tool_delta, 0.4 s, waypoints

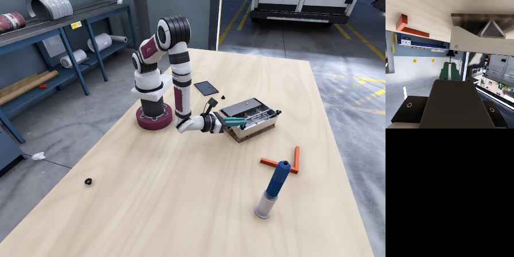R 192 476 579, 92 23 31, -32 1 95, 6. Camera 591, 0 66 75, 100 0 0

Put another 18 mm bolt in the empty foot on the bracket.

R503500500500500501499
